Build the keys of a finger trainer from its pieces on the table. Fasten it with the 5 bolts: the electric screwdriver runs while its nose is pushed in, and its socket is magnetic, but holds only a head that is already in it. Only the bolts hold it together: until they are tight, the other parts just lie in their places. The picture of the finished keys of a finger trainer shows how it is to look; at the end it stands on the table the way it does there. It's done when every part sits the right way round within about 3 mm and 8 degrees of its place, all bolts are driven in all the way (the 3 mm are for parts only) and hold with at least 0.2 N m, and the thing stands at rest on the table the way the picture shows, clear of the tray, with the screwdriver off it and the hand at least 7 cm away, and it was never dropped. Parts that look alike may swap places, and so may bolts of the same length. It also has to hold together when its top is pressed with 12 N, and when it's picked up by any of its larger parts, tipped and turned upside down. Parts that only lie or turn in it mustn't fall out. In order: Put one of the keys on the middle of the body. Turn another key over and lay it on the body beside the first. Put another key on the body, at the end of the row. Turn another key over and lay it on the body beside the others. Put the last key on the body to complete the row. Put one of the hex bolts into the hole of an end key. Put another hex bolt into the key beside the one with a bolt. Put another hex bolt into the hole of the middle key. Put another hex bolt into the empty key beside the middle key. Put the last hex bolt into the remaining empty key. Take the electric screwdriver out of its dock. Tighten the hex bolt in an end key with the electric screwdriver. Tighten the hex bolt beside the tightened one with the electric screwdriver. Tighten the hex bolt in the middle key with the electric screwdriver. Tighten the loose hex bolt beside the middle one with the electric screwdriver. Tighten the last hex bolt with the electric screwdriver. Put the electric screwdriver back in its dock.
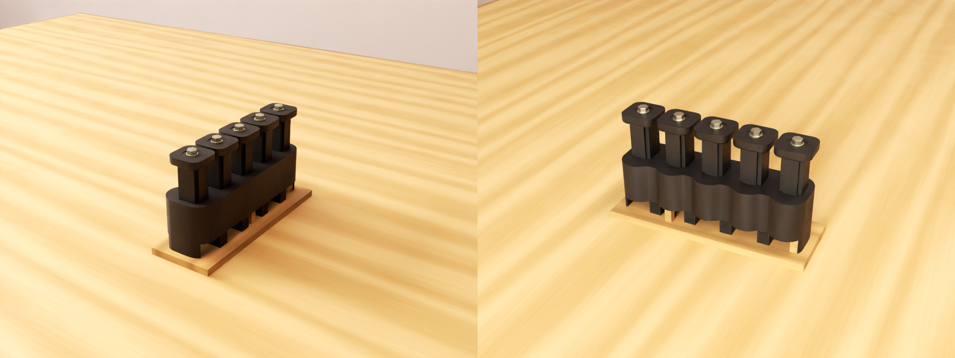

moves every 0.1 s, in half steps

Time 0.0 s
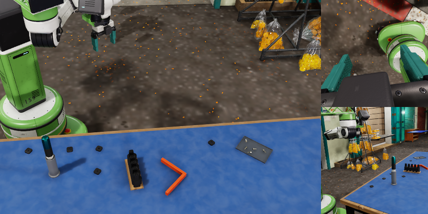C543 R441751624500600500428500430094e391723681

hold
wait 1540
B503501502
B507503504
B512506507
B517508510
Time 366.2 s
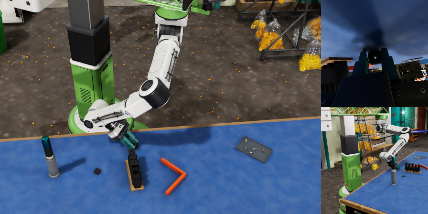C543 R484817521568568473538499592027e504726511

hold
hold
R500500500
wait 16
R500500500500500500517
hold
hold
hold
hold
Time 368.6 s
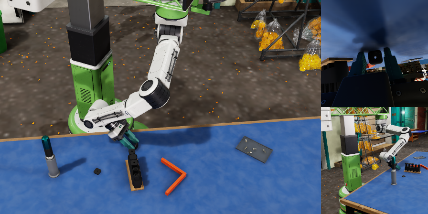C543 R484817521568568473538499592040e504726511

hold
hold
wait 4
R500498500500500502500
R502500500504500512500
R504502498511500524500
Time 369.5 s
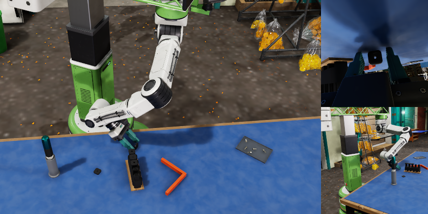C543 R484817521564572474538499592044e506726510

R508502498515500538500
R506500498519500548500e616470493
R506500498521500552500
R504498500521500552500
R504498500521500554500e643494529
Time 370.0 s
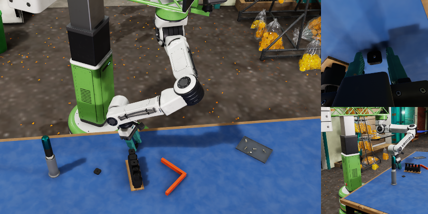C543 R486817521527596489539499592044e536720510

R502500498523502554500
R502500498523500554500
R502500500521500554500e630532567
R502500500521500554500
R502502500523500554500
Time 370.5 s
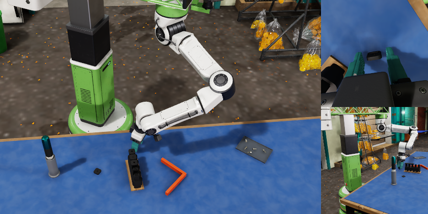C543 R486817520479597509540499592044e571725525

R504504500523500554500
R504500496521500552500
R504500496519498546500
R502500496515498540500e528574569
R500500498511500530500
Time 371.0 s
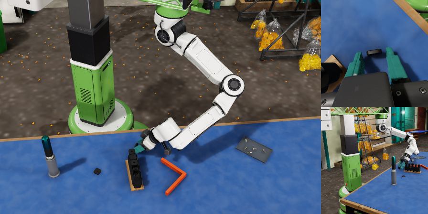C543 R487817520442578524539500592044e587746547

R500500498508500522500
hold
hold
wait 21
R500500500500500500474
hold
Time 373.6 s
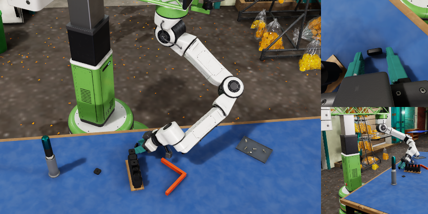C543 R487817519437573527539500592044e588752552

hold
hold
R500498500
hold
hold
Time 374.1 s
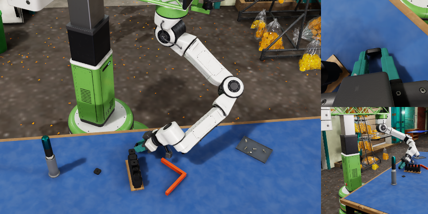C543 R487817519437573527539500592027e588752552

hold
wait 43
R500488502
R500466502498502500500
R502448494486506494500e514452484
R502438486470510487500
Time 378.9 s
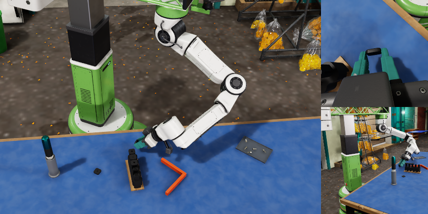C543 R488809519440577523542505591027e589747550

R502436478456516481500
R501440470449520477500e497394452
R501444460447522473500
R501446454447522469500
R503452448449522467500
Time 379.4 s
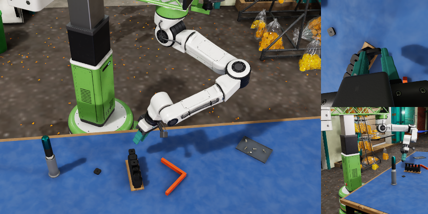C543 R488795510460591495560530574027e587720538

R503460440451522467500
R503470434453524465500
R502476430453524461500
R500480426455522459500e423436450
R498482426457522457500
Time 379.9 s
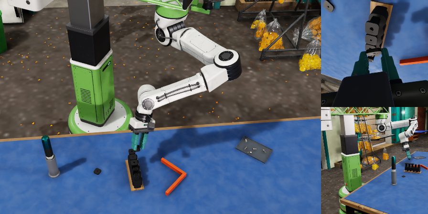C543 R488787491488590458586531542027e572701526

R500492430459520455500
R501506436463518457500
R499516444469514463500
R499526454477510470500
R501532472488506480500
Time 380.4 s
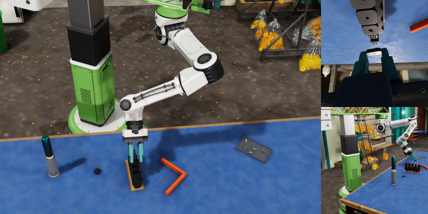C543 R488790476508575435597509523027e552698516

R504532488494504490500
R502524498498502496500
R502514500e490506496
R502508500
R502506498
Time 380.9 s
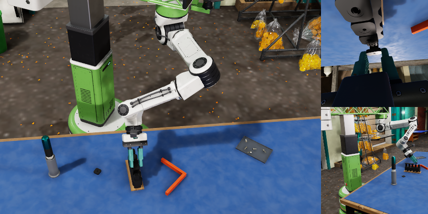C543 R488795475509574433597507521027e549701514

hold
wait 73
R500502500
R498506502
R498508502498498500500
R498506502
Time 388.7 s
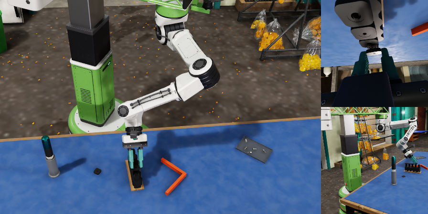C543 R488796475510574434597507522027e549702514

R500506502
R500506500
R500504500
R498504502
R496504502
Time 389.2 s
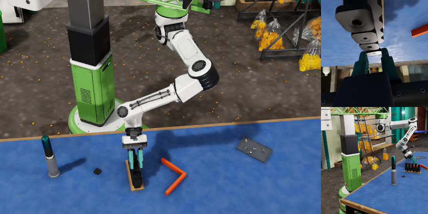C543 R488797475510573433597507522027e548704513

R494504502
R494504504500502496500
R494504504498502494500
R494504504496500492500
R496504500496500490500
